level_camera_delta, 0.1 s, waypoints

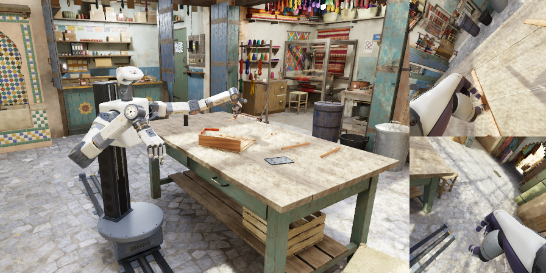R -202 426 1100, 0 100 0, 78 0 -63, 21, tips 15 22 125, 15 72 125, 7 43 75, -10 40 66, -21 39 59. L 246 475 2214, -21 96 15, -59 0 -81, 6, tips 15 -31 124, 16 -59 126, 7 -45 63, -10 -43 56, -22 -42 51. Base. Camera 609, 0 28 96, 100 1 0

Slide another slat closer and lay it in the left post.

R500500500500500500499t500500500i500500500m500500500r500500500l500500500 L496498482499519500494t501492498i501508497m500501501r500500500l501501501 B500500500
